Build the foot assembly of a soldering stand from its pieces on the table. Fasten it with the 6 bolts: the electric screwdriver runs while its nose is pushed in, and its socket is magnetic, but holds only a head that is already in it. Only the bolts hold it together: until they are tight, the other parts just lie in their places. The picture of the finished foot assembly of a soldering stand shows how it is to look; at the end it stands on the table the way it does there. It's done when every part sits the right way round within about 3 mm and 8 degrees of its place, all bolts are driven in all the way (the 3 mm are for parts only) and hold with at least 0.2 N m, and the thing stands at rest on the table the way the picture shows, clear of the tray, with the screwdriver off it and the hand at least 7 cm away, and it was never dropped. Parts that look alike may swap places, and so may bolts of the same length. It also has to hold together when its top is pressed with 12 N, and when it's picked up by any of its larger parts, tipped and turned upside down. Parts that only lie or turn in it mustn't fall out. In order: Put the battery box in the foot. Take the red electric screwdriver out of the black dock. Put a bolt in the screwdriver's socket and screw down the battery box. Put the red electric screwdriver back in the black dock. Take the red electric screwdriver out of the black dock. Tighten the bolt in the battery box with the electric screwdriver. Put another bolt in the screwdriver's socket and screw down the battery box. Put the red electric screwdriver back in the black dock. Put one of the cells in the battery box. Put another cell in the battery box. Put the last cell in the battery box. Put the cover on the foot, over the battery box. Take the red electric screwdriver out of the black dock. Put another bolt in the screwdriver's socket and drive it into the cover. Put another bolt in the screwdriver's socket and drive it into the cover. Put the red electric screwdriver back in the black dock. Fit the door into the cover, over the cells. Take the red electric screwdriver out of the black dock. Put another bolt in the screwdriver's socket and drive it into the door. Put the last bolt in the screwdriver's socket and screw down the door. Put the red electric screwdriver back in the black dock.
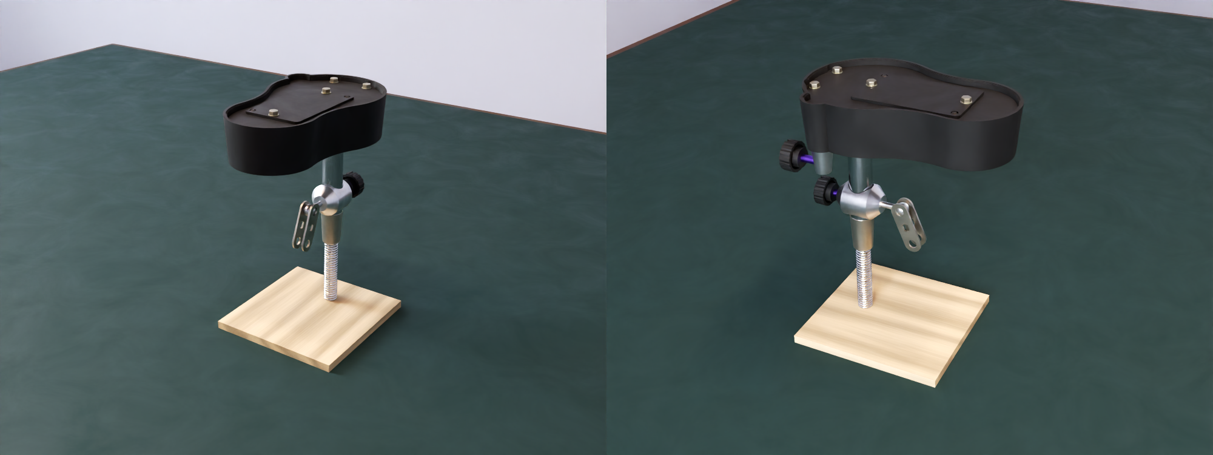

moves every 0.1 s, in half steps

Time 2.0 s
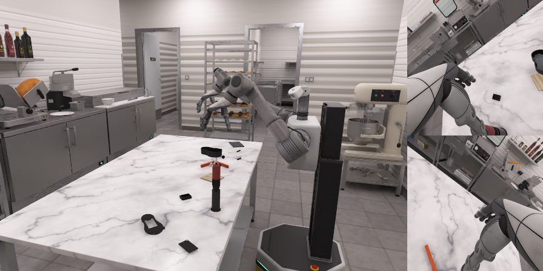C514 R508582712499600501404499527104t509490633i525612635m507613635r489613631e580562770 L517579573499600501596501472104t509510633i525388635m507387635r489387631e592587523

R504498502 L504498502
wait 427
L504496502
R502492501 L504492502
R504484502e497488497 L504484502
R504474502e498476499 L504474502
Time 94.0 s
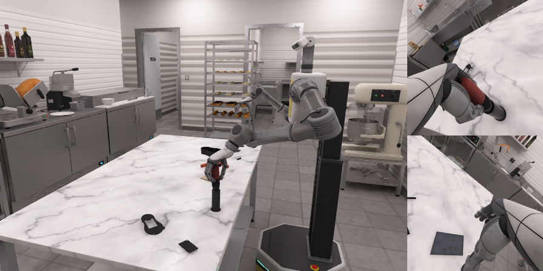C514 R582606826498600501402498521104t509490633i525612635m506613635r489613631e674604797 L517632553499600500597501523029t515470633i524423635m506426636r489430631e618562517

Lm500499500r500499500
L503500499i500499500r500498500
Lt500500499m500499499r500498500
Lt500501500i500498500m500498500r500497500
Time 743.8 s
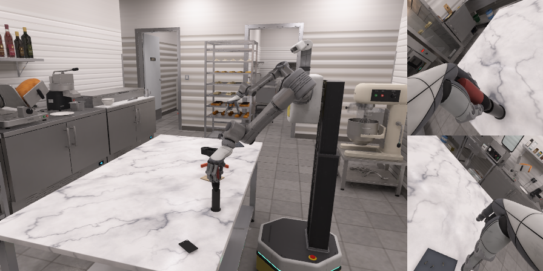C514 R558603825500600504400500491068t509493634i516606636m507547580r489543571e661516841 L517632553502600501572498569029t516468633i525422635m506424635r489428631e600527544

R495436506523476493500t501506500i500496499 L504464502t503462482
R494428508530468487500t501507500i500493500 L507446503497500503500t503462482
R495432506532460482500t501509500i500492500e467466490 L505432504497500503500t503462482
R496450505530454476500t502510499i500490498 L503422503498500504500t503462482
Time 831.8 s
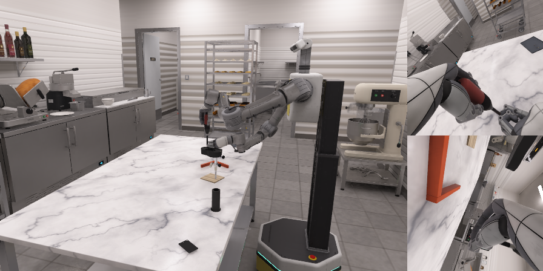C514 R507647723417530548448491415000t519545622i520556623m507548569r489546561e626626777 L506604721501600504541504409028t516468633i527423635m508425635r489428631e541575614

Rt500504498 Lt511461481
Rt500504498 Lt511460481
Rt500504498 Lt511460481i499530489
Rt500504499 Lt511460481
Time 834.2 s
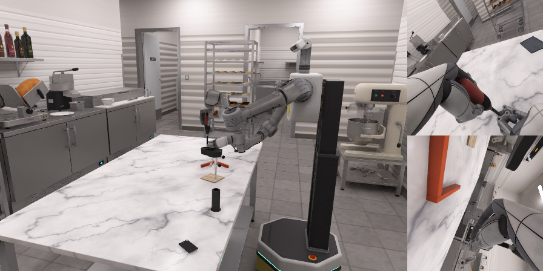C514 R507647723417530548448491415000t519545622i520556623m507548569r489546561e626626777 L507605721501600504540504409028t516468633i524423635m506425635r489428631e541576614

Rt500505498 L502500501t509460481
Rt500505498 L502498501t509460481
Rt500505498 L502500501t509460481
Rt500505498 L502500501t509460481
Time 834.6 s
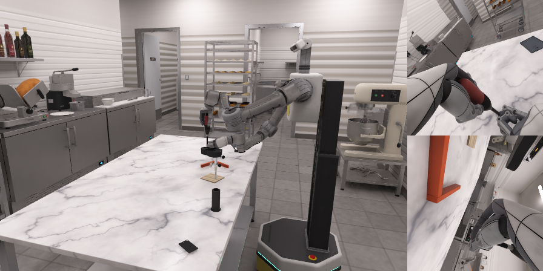C514 R507647723417530548448491415000t519545622i520556623m507548569r489546561e626626777 L507606722500600504540504409028t516468633i524423635m506425635r489428631e541576615

R503496499t500505498 L503500499
Rt500505498 L504500500
Rt500505498
Rt500505498 L502496501
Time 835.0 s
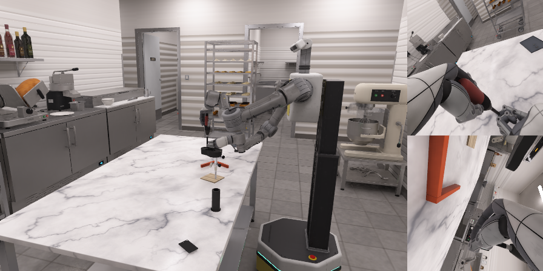C514 R507647723417530548448491415000t519545622i520556623m507548569r489546561e626626777 L507606722501600504540504409028t516468633i524423635m506425635r489428631e541576615

R502498501t500505498 L502492501
Rt500505498 L503490499
Rt500505498 L504486500
L503482499
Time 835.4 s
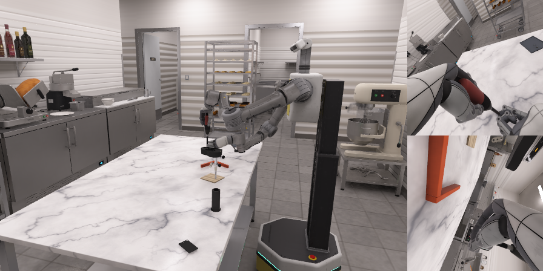C514 R507647723417530548448491415000t519545622i520556623m507548569r489546561e625626777 L507605721501600504540504409028t516468633i524423635m506425635r489428631e541576614

L503478499
R504498502t500504498i500496498 L504478502
Rt500505498 L504476502
Ri501496498 L504474502
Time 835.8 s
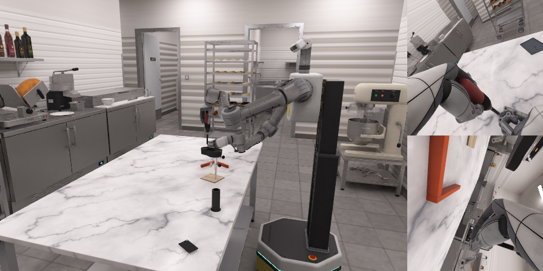C514 R508647723417530548448491415000t519545622i520556623m507548569r489546561e626626777 L507601721500600504540504409028t516468633i524423635m506425635r489428631e540574615

L503502499
hold
Rt500505498 L503508499
Rt500505498
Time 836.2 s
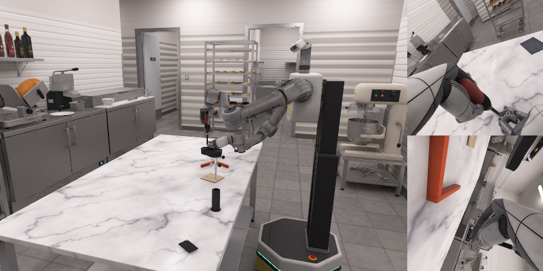C514 R507647723417530548448491415000t519546622i520556623m507548569r489546561e626626777 L507603721501600504540504409028t516468633i524423635m506425635r489428631e540574614

Rt500505498
Rt500505498
Rt500505498
Rt500505498 Lt508461481
Rt500505498
Rt500505498
Rt500505498 Lt507460481
Rt500505498 Lt507460481
Rt500505498 Lt507461481
Rt500505498 Lt507461481
Rt500505498 Lt507461481
Rt500505498 Lt507460481
Rt500505498 Lt507461481
Rt500505498 Lt507461481
Rt500505498 Lt507461481
Rt500505498 Lt507461481
Rt500505498 Lt507461481
Rt500505498 Lt507461481
Rt500505498 Lt506461481
Rt500505498 Lt506461481
Rt500505498 Lt506461481
Rt500505498 Lt506461481
Rt500505498 Lt506461481
Rt500505498 Lt506461481
Rt500505498 Lt506461481
Rt500505498 Lt506461481
Rt501508496i501492496m500500501r500500501 Lt506461481
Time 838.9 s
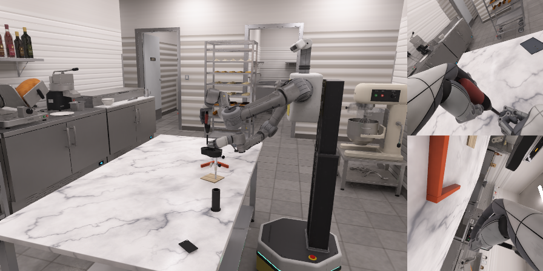C514 R507647723417530548448491415000t519546622i520556623m507548569r489546561e626626777 L507603721501600504540504409028t516468633i524423635m506425635r489428631e540574614

Rt502518491i503483490m500500502 L504488500t506461481
Rt504528483i506475481m500500501 L505476498t506461481
Rt504530482i506474480m500500499r500500499 L506458492t506461481
Rt504529482i506474480 L505442485500502500500t506461481
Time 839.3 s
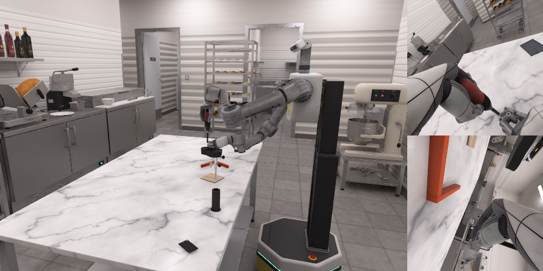C514 R507647723417530548448491415000t519547622i520554622m507548569r489546561e626626777 L507597720500600504540504409028t516468633i524423635m507425635r489428631e540572614

Rt504529482m500501498r500501499 L504428471500504500500t506461481
Rt503526484i505476482 L507420459500504500500t505461481
Rt503527484 L509422445500504500500t505461481
Rt504528484 L512430435500504500500t505461481
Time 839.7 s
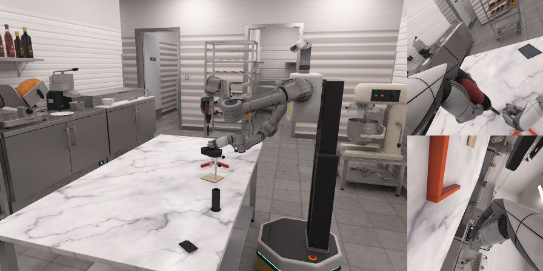C514 R507647723417530548448491415000t519547622i520554622m507549568r489547561e626626777 L509583711500600505537504407028t516468633i524423635m507425635r489428631e539564607

Rt504528483i506476481 L513438427499506497500t505461481
Rt503526485i505477483 L516446420499506497500t505461481
Rt503525485m500500501 L517452413t505461481
Rt503526485 L519458410500504500500t505461481
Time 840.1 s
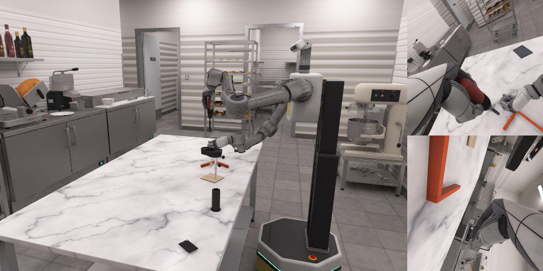C514 R507647723417530548448491415000t519547622i520554622m507549568r489547561e626626777 L511572694501600505534504406028t516468633i524423635m507425635r489428631e543556593

Rt503526485 L521464411500506500500t505461481
Rt503526485 L520468412499506497500t505461481
Rt503526485 L519472410499504497500t505461481
Rt503526485 L516474406498504499500t505461482i498529490
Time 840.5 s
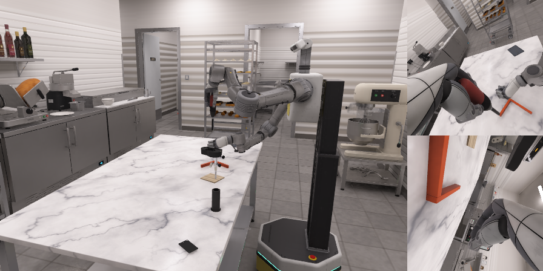C514 R507647723417530548448491415000t519547622i520554622m507549569r489547561e626626777 L515567675501600505531505405028t516468633i524423635m507425635r489428631e552550576

Rt503526485 L517480404498506499500t505461482
Rt503526485 L517486404t505461481
Rt503526485 L519494403499504497500t504461481
Rt503526485 L519500403499504497500t504461481
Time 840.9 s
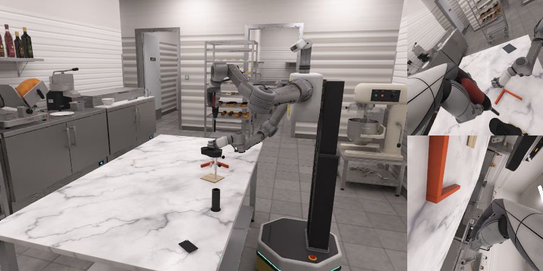C514 R507647723417530548448491415000t519547622i520554622m507549569r489547561e626626777 L518565654502600505528504404028t516468633i524423635m507425635r489428631e566544561

Rt503526485 L518506412499504497500t504461481
Rt503526485 L516514421498504499500t504461481
Rt503526485 L514524436498504499500t504461482
Rt503526485 L511532450498504499500t504461482
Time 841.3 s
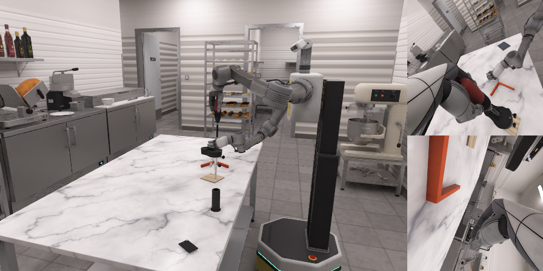C514 R508647723417530548448491415000t519547622i520554622m507549569r489547561e626626777 L521569639502600505525504403028t516468633i524423635m507425635r489428631e581538551

Rt503526485 L508540467t504461482
Rt503526485 L506546481t504461481
Rt503526485 L503546493t504461482
R504496500t503525485r500499501 L503540499500500500500t504461482
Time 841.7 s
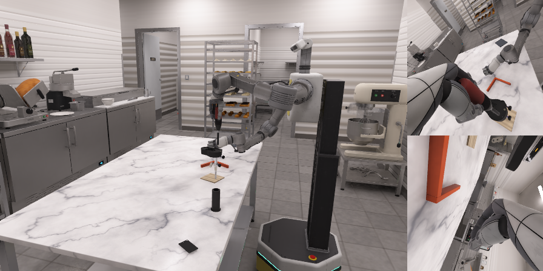C514 R507647723417530548448491415000t519547622i520554622m507549569r489547561e626626777 L521580635502600504524504403028t516468633i524423635m507425635r489428631e586540548

R512494499t502517491i503485490m499499503r500498503 L504528502t504461482
R518492499498502499500t500505497i501495497m499500505r500499506 L504514500t504461482
R520488513496506498500t499494500i499506501m500497508r500500507 L504504500t504461482
R518484534494512495500t499497501i499504502m500499508r500499506 Lt504461482
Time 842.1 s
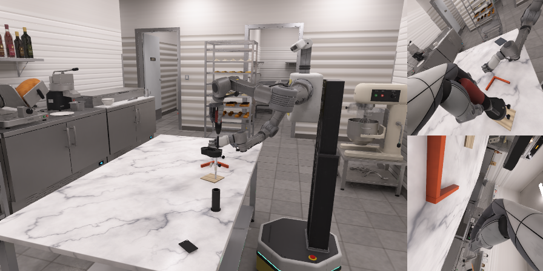C514 R511645725419532549445490417000t519544622i520557623m507546576r489545568e627627777 L521583635502600505524504403028t516468633i524423635m507425635r489428631e586542548

R512486560488518492500t499495501i499506502r500498504 Lt504461482
R507488582484522491500t499493500i499507500 Lt504461482
R504490594485524489500t499494500m500500502e510492531 Lt504461482
R501490599485526489500m500500501r500500501 Lt504461482
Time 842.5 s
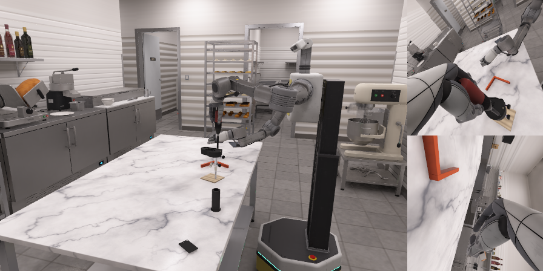C514 R512643742430543557433487427002t517537622i519564623m507547580r489543571e631626783 L521583635502600505524504403028t516468633i524423635m507425635r489428631e586542548

R506492604483526490500 Lt503461482
R512496604483526490500 Lt503461482
R517496604483526490500e518488534 Lt503461482
R518494602483526490500 Lt503461482
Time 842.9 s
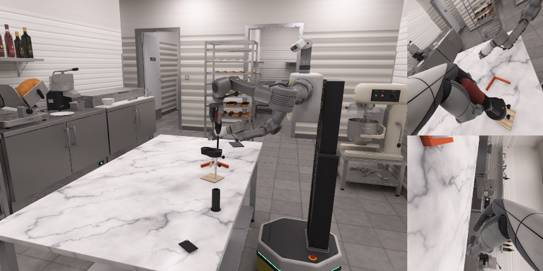C514 R515643764445556562419484443003t517537622i519565623m507547580r489543572e635624790 L521583635502600505524504403028t516468633i524423635m507425635r489428631e586542548

R523494600483526490500 Lt503461482
R527494600483526490500 L504496502t503461482
R532494595482526492500 Lt503461482
R534494594482524492500e524486535 Lt503461482
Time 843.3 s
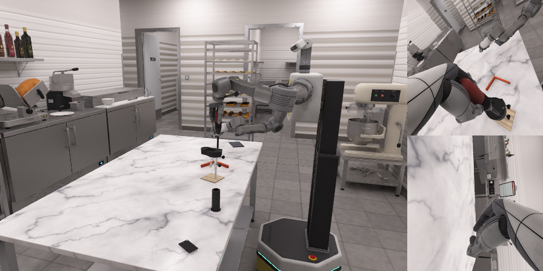C514 R521643785461568562409483461003t517537622i519565623m507547580r489543572e641622797 L521583635502600505524504403028t516468633i524423635m507425635r489428631e586542548

R538496596482524492500 Lt503461482
R540492597482524492500 Lt503461482m500510497
R543488594482524492500 Lt503461482
R548486589481524494500e528476539 Lt503461482
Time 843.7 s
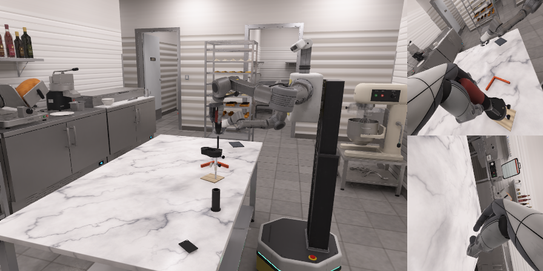C514 R530642804475578557403485479003t517537622i519565623m507547580r489543572e647618804 L521583635502600505524504403028t516468633i524423635m507425635r489428631e586542548

R550484588479524493500 Lt503461481
R553482587479524493500 Lt503461481
R555478586479522493500 Lt503461482
R561474584478522495500 Lt503461482
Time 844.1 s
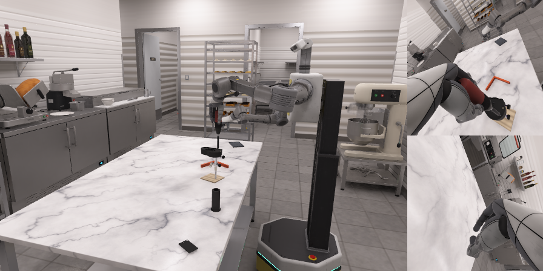C514 R542639822488587547401487498003t517537622i519565623m507547580r489543572e655613813 L521583635502600505524504403028t516468633i524423635m507425635r489428631e586542548

R562470581476520496500 Lt503461482
R566468578476520496500 Lt502461482
R566462573477518496500 Lt502461482
R569456566477516496500 Lt502461482
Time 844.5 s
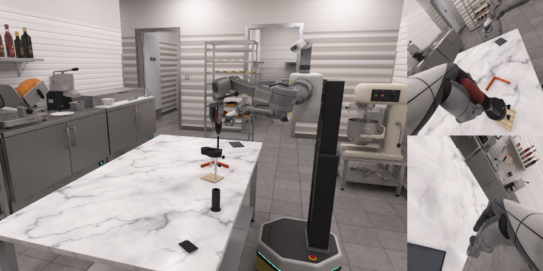C514 R555632837495595532401491513003t517537622i519565623m507547580r489543572e666605821 L521583635502600505524504403028t516468633i524423635m507425635r489428631e586542548

R571448561475514497500 Lt502461482
R572442554475512497500 Lt502461482
R573436546477510498500 Lt502461482
R574434535478506499500 Lt502461482
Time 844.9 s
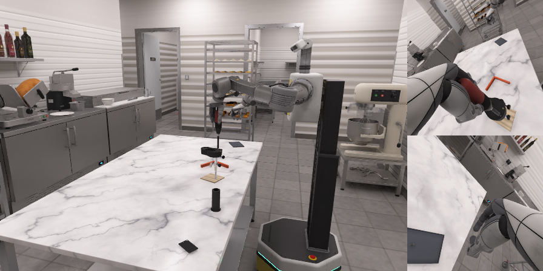C514 R570620847498599515403495522003t517537622i519565623m507547580r489543572e678594827 L521583635502600505524504403028t516468633i524423635m507425635r489428631e586542548

R570436525481502498500 Lt502461482
R564440514483500499500 Lt502461482
R553448504486498498500 Lt502461482
R544458500488498497500 Lt502461482
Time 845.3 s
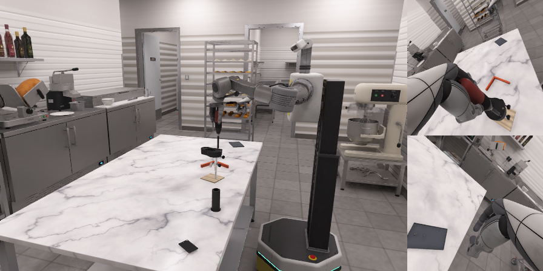C514 R583609849498600504402498522003t517537622i519565623m507547580r489543572e690584830 L522583635502600504524504403028t516468633i524423635m507425635r489428631e586542548

R529472498492498499500 Lt502461482
R518484499 Lt502461482i498529490m500511496
R509494500498498499500 Lt502461482
Lt502461482
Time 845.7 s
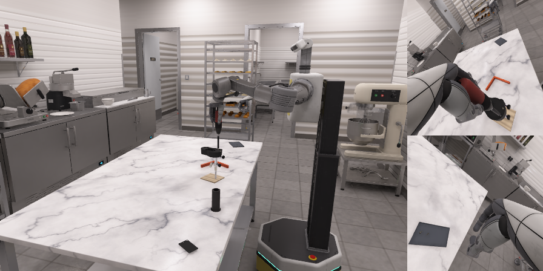C514 R586606849499600501402498521003t517537622i519565623m507547580r489543572e693582831 L521583635502600504524504403028t516468633i526423635m507425635r489428631e586542548

Lt502461482i496528490
Lt502461482
Lt502461482
Lt502461482
Lt502461482
Lt502461482
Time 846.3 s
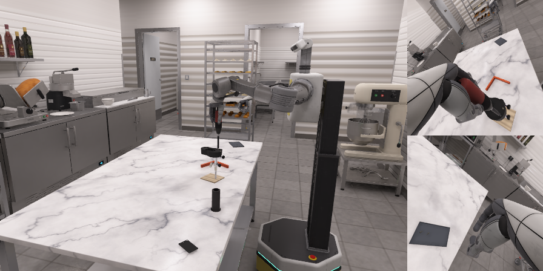C514 R586606849499600501402499521003t517537622i519565623m507547580r489543572e693581831 L521583635502600504524504403028t516468633i526423635m507425635r489428631e586542548

Lt502461482
Lt502461482
Lt502461482
Lt502461482
Lt502461482
Lt502461482
Lt502461482
Lt502461482
Lt502461482
Lt502461482
Lt502461482
Lt502461482
Lt502461482
Lt502461482
Lt502461482
Lt502461482
Lt502461482
Lt502461482
Lt502461482
Lt502461482
Lt502461482
Lt502461482
Lt502461482
Lt502461482
Lt502461482
L503502497t502461482
